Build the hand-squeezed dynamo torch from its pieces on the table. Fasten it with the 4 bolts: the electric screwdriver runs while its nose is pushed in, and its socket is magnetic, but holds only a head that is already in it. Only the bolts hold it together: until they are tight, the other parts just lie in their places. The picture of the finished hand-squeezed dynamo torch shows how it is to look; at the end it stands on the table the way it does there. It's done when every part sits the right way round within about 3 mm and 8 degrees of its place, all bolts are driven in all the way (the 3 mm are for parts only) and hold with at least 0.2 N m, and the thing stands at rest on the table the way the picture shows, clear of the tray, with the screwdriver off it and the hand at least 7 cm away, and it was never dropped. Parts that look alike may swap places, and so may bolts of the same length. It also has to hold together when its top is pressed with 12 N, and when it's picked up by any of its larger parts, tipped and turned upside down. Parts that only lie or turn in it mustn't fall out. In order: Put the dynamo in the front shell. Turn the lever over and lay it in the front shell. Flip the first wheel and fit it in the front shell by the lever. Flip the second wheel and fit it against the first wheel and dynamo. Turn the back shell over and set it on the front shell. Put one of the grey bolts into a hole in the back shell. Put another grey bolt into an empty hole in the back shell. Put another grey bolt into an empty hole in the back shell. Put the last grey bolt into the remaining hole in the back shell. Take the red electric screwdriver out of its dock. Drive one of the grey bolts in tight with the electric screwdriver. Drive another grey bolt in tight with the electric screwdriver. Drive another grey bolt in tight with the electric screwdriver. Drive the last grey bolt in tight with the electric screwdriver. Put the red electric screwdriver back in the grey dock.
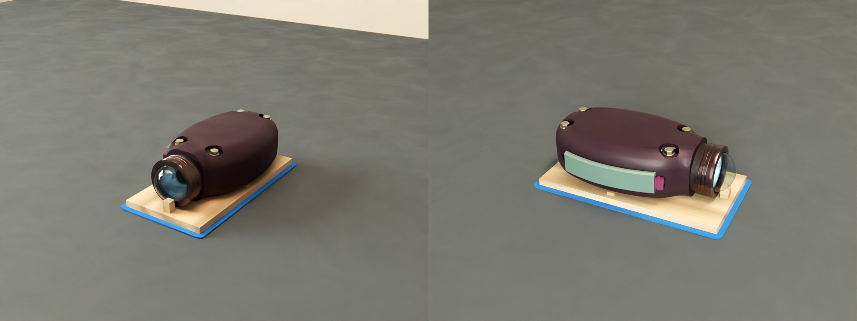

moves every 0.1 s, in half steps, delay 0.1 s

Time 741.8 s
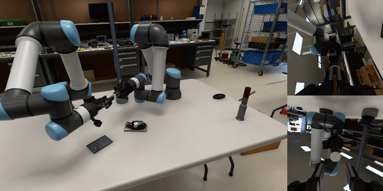C525 R452583429547500588413519546042 L458585441453499412520597489005

R513502527
R514502527
R511502519
R507500512
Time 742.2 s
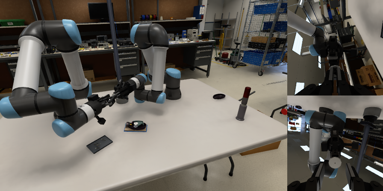C525 R454584434547500588413520546042 L458585441453499412520597489005

R505500509
R502500505500500500481
R501500503
hold
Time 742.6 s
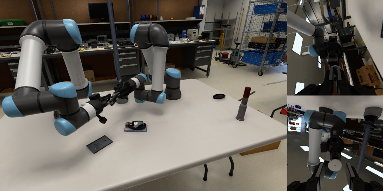C525 R455584435547500588413520546026 L458585441452499412520597489005

hold
R500500500500500500490
R500500500500500500490
R500500500500500500490
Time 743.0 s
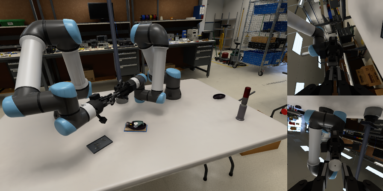C525 R455584435547500588413520546026 L458585441452500412520597489005

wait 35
L501500498500500500514
L501500498500500500512
hold
hold
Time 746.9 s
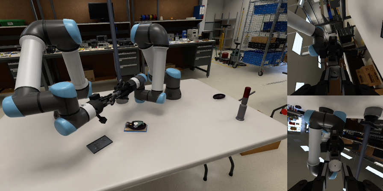C525 R455584435547500588413520546026 L458585441453500412520597489018

L501500503
R499500497 L505500509
R496500494 L510500516
R495500488 L515500528
R492500485 L522496536500498500496
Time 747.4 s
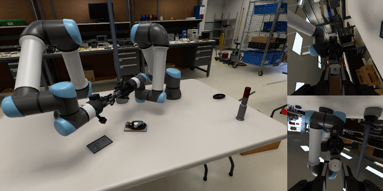C525 R455584434547500588413520546026 L460585443453500412520597489018

R490502484498498499500 L531490545504496502500
R492504485495496497500 L541484543507490504500
R495506487491492496500 L550478534513486504500
R498508490489488495500 L559474520515480505500
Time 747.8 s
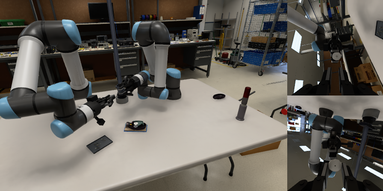C525 R453584431546501589413521544026 L466584451456501410519598492014

R504512497486486493500 L566472497517476506500
R505516503482484491500 L571476475518476504500
R508516506480482490500 L577488453517476502500
R513518506478480489500 L581496440516476504500
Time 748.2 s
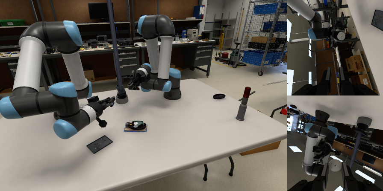C525 R453587430535510593410532531026 L482578450471512405514599508014

R512518508478480489500 L581498435516476504500
R512518508478480489500 L584498439514474503500
R513516506478480489500 L587498442513474504500
R512516508479480489500 L587500450513476504500
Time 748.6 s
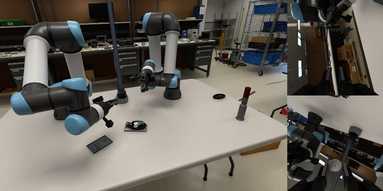C525 R456591432522522595410543511026 L499578437488521403509597520014

R512518508479482489500 L594500455513476504500
R513518506478482489500 L596500459513474506500
R513518506478480489500 L597502461513474506500
R511518505477480488500 L600502465513474506500
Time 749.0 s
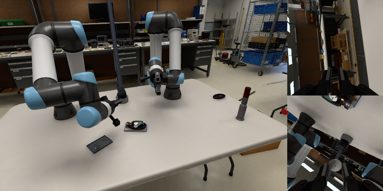C525 R459595434511535593414550491026 L519578427504530405500595530014

R511518505477480488500 L604500471512474508500
R513516506478482489500 L605500478512474508500
R513518506478480491500 L603500486512474508500
R514518507478480489500 L600500492511474510500
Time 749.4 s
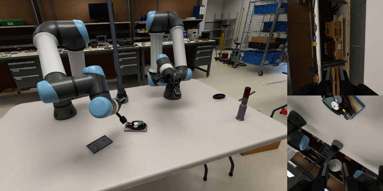C525 R461598435502548588420554473026 L539578422517538409490592537014

R513518506479482489500 L599500498509474509500
R513518506477482488500 L604500502509474509500
R511516505477480488500 L605500509511474510500
R510518507479480489500 L607500518510472512500
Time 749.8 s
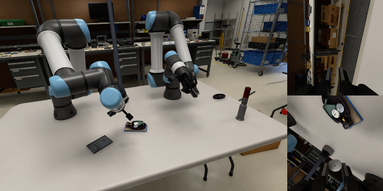C525 R464602436495561579430554453026 L560578421529546416476588540014

R511518505479482489500 L603500522508472511500
R513516506477480488500 L599500525508472511500
R513516506476480490500 L597500530508472511500
R512518508478482491500 L596500536507470512500
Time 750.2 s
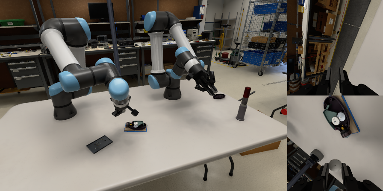C525 R466606438489574567443550435026 L583579426541554426461583540014

R511516505479482489500 L595498543507470512500
R511516505479480488500 L593500546507472512500
R513518506477480488500 L589500551506472514500
R513518506477480488500 L587502554506470514500
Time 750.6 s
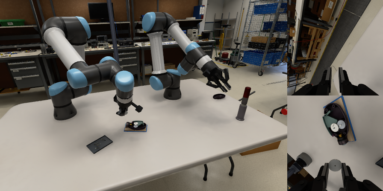C525 R468610439487584553457543421026 L603579434549562439445577534014

R513518506479482489500 L584502560505468513500
R513518506478482489500 L582502565504468515500
R514516507477480488500 L576500571504468515500
R514516507477480488500 L573500578504468515500
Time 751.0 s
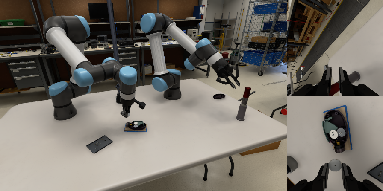C525 R471615441487593534475530408026 L624579449554571454429567520014

R514516507477482488500 L566502582504468515500
R514516507477482488500 L560500586501468516500
R514516507477482488500 L554498589501466516500
R513518506479484488500 L548498593501466516500
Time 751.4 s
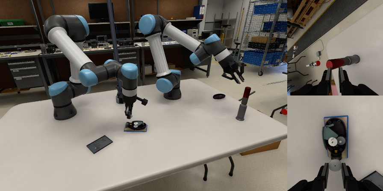C525 R475618442492598517490516402026 L638580467554577467418558502014

R513518506481486488500 L542498595501466516500
R511520505484488492500 L534498593499464515500
R507522504487490494500 L525498593498464517500
R504522502491494496500 L519500592498466517500
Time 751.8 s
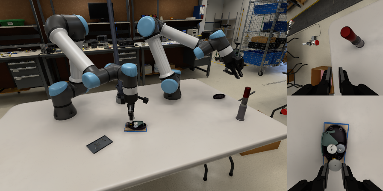C525 R477622443497600503501503400026 L646580487551584479414547480014

R504520502 L515498592496466516500
R501516503498498499500 L509500589496464516500
R500512500 L502502586496464516500
R501508498 L495502582496466516500
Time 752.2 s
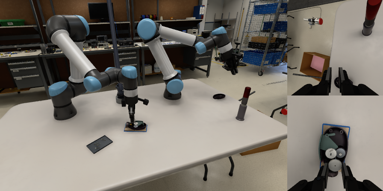C525 R477626444499600500504500400026 L649580507544589489417536457014

L491500581495466515500
L487500576496466513500
L483502574493464514500
L479502570493466514500
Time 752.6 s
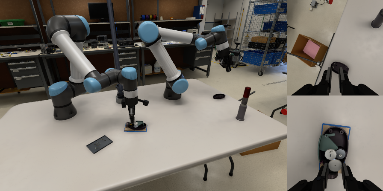C525 R478627443499600500504500400026 L647580522538592494426526438014

L475502564493466514500
L477506556493466514500
L481518547493466514500
L488532537495464515500
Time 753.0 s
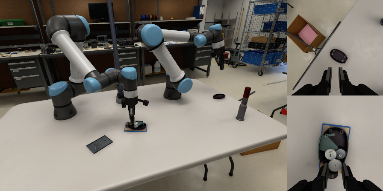C525 R477627443499600500504500400026 L642581536530595496442515420014

L498546526497464514500
L507556517497466514500
L513564513497466514500
L517568511497464514500
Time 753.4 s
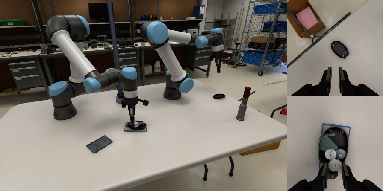C525 R478627443499600500504500400026 L641592542518598499468505406014

L516570508498464513500
L516570508498466513500
L516568508496466512500
L514568507496466512500
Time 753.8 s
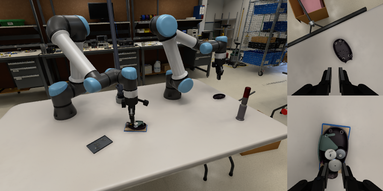C525 R477627443499600500504500400026 L645605544509600501490502401014

L513566506497470510500
L510562503498474508500
L508552502499480506500
L505538503500488504500
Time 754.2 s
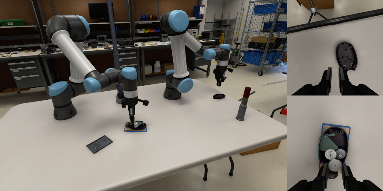C525 R477627443499600500504500400026 L647619545500600500513500401014

L504526502
L502512501500498500500
L500506500
hold
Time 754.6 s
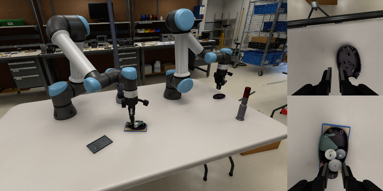C525 R478627443499600500504500400026 L648625546498600499519500402014

hold
hold
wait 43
R502504501
R503508499
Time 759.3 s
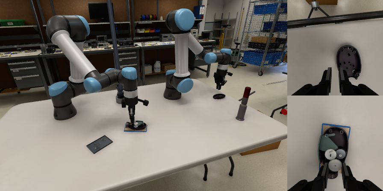C525 R478627443499600500504500400026 L648625546498600499519500402014

R503510499
R500508500
R500506500
R500504500
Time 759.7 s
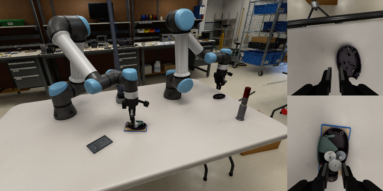C525 R478629443499600500504500400026 L648625546498600499519500402014

hold
R500502500
R500504500
R500504500
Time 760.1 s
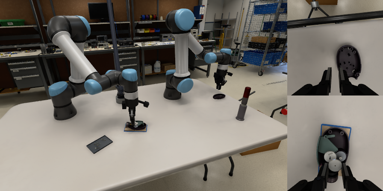C525 R478630443499600500504500400026 L648626546498600499519500402014

R500506500
R500508500
hold
R500504500
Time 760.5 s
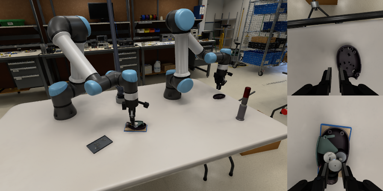C525 R478631443499600500504500400026 L648625546498600499519500402014

hold
R500504500
hold
R500504500
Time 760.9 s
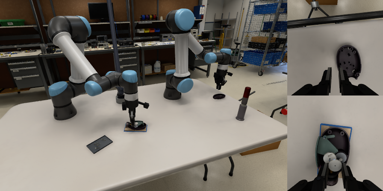C525 R478631443499600500504500400026 L648626546498600499519500402014

R500504500502504501500
hold
R500504500500498500500
R500504500500492500500
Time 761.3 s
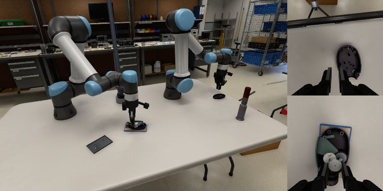C525 R478631443499600501502501400026 L648625546498600499519500402014

R500504500500486500500
R500504500500488500500
R500504500500498500500
R500500500
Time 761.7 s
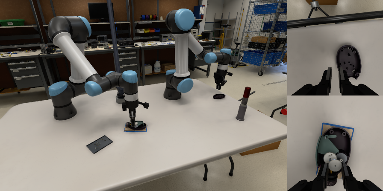C525 R478632443499600501510501400026 L648625546498600499519500402014

R500500500500500500500
hold
hold
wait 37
R500500500500500500515
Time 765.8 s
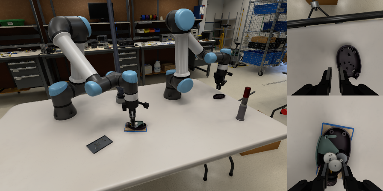C525 R478632443499600501509501400026 L648626546498600499519500402014

R500500500500500500506
hold
hold
hold
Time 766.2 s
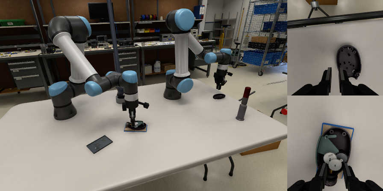C525 R478632443499600501509501400032 L648626546498600499519500402014

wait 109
R500498500 L500502500
R500490500 L503510499
R500478500 L505522498501500498500
R500466500 L506534496
R500464500 L506540496501500498500
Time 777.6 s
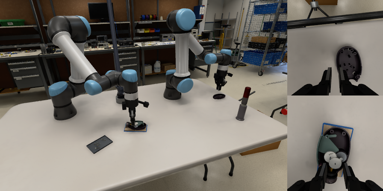C525 R478628443499600501509501400032 L649629545499600500519500402014

R500470500 L505536498
R500482500 L503526499501500498500
L501518498
L501510498
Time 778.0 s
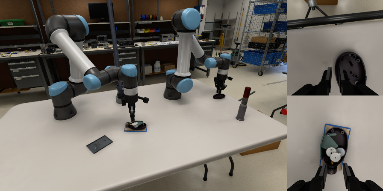C525 R478623443499600501509501400032 L650636545499600500519500402014

L500504500
L500502500
hold
hold
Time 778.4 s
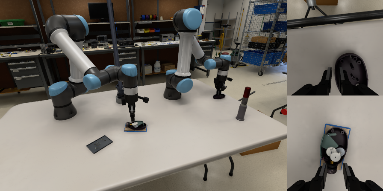C525 R478623443499600501509501400032 L650637545499600500519500402014

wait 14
L500500500500500500486
hold
hold
hold
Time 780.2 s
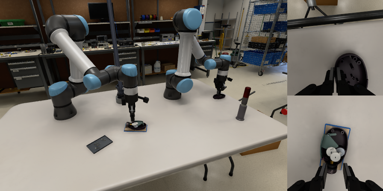C525 R478623443499600501509501400032 L650637545499600500519500402002

hold
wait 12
R500498500500502500540 L500498500
R502498501499504497540 L500494500
R504494502496508494540 L500488500
